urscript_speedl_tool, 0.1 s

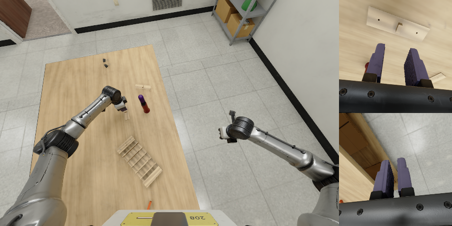R 299 661 126, 0 100 1, 100 0 0, 10. L -319 755 342, 1 100 0, -43 1 90, 34. Base. Head 0 69. Camera 1612, 0 93 37, 100 0 0

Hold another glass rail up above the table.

speedl(in_tool([0.000, 0.000, 0.000, 0.00, 0.00, 0.00]), a=5) # right
rq_move(227) # right
speedl(in_tool([0.031, 0.003, 0.086, 0.01, 0.00, 0.40]), a=5) # left
rq_move(164) # left
set_base([0.000, 0.000, 0.00])
set_head([0.00, 0.00])
